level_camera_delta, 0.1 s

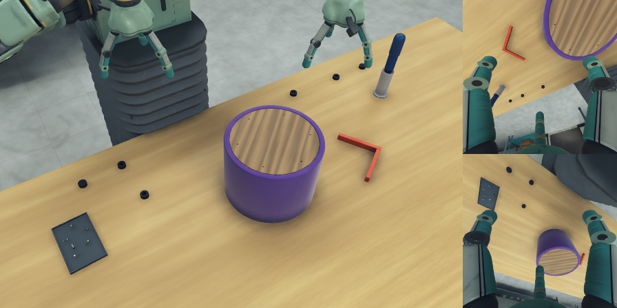R -205 589 779, -1 100 0, 86 1 51, 142, tips 0 -82 147, 71 41 147, -71 41 147. L 247 606 842, -1 100 -1, -86 -1 -52, 142, tips 0 82 147, 71 -41 147, -71 -41 147. Base. Camera 973, 0 76 65, 100 0 0

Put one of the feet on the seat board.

R495502492501500500500 L495500492501500500500 B500501500
